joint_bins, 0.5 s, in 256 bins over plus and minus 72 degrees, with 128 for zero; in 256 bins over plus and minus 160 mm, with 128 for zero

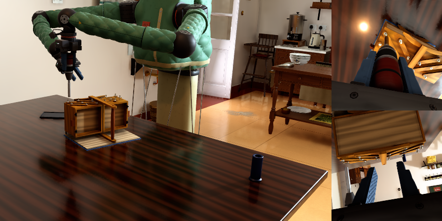R joints 79 53 -99 118 -71 27 140, 673 -46 237, 8 83 -56, -99 10 0, 33. L joints 78 31 -74 95 80 -100 151, 825 73 322, 0 0 -100, -100 0 0, 35. Torso joints 756. Camera 1955 1449 631, -78 -57 -27, -60 80 5

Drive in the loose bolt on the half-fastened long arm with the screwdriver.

128 128 128 128 128 128 128 77 127 127 128 127 127 129 128 59 128
